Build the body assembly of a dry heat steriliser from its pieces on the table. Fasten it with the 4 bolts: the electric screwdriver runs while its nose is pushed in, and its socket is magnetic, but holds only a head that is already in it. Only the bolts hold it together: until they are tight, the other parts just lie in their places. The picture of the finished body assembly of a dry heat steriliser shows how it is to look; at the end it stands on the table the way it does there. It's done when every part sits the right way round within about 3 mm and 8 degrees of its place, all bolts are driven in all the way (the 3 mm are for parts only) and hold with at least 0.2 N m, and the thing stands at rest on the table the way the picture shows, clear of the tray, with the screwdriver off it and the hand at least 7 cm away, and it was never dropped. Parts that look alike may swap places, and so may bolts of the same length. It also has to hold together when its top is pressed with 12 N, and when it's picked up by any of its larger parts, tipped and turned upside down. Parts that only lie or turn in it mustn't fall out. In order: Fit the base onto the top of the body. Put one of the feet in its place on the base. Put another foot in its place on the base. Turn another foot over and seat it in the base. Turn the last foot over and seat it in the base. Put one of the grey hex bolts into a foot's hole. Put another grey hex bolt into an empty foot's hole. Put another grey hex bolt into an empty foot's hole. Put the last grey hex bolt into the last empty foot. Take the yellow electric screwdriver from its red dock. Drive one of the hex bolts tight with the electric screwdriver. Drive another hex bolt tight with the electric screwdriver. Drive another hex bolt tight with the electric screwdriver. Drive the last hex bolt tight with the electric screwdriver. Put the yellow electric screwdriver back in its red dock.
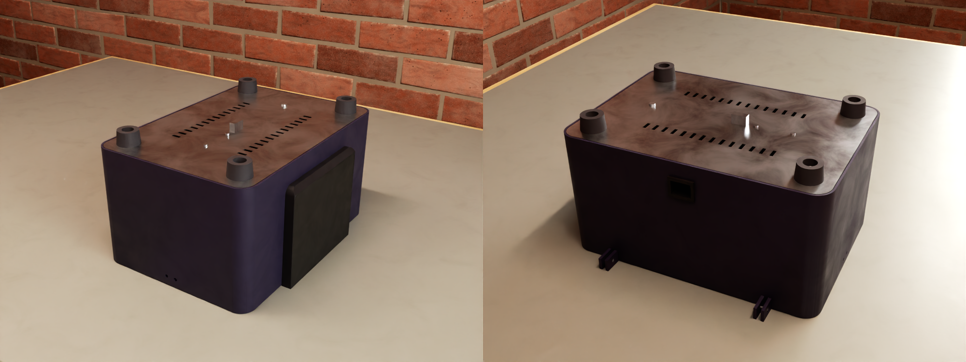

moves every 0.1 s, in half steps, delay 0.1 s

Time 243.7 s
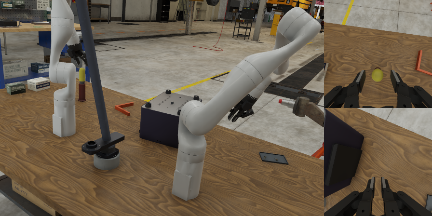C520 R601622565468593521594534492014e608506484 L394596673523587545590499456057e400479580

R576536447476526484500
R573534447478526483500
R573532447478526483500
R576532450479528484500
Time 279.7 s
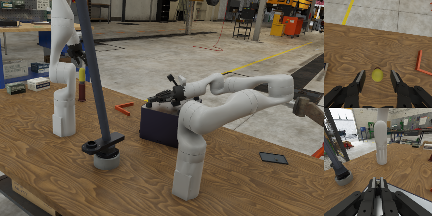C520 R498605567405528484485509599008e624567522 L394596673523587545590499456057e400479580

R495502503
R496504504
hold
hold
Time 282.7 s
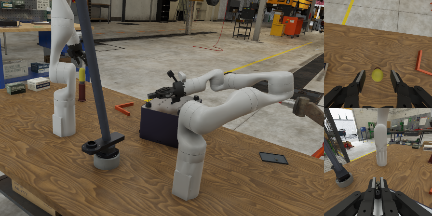C520 R498601568405528484485509599008e624564522 L394596673523587545590499456057e400479580

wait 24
R500502500
R497506500
R497512500
R499514499
R500514500
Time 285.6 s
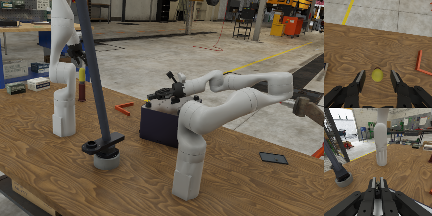C520 R497603568405528484485509599008e624566522 L394596673523587545590499456057e400479580

R500512500
R500508500
R500506500
hold
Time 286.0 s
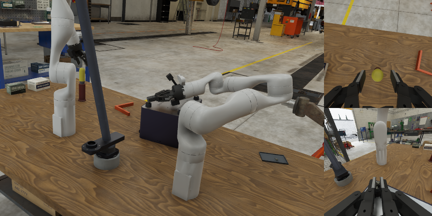C520 R497605568405528484485509599008e624567523 L394596673523587545590499456057e400479580

R500504497
hold
R503504497
hold
R501504499
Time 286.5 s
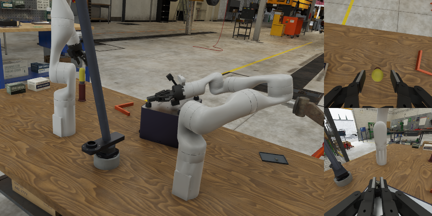C520 R497605568405527484486508599008e624567522 L394596673523587545590499456057e400479580

R500504500
R499504499
R498506496
hold
R500508497
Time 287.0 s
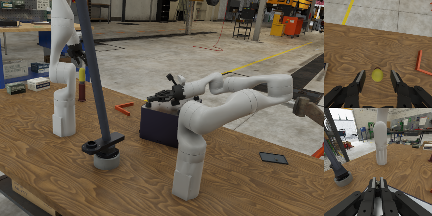C520 R497605568405528484486508599008e624567522 L394596673523587545590499456057e400479580

hold
hold
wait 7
R500504497
R501500499
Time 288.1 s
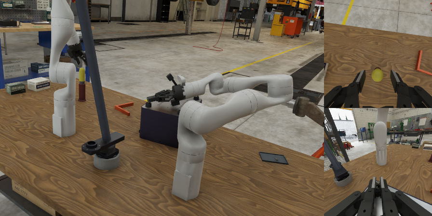C520 R497605568405527484486508599008e624567522 L394596673523587545590499456057e400479580

hold
R501502499
R499502501
R499504501
R499504499
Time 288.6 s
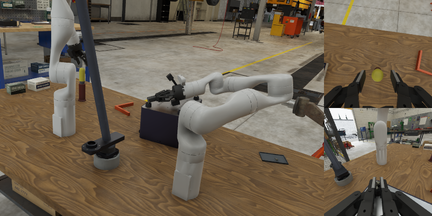C520 R498605568405528484485509599008e624567523 L394596673523587545590499456057e400479580

R498504496
R501500496
R504500498
R501500501
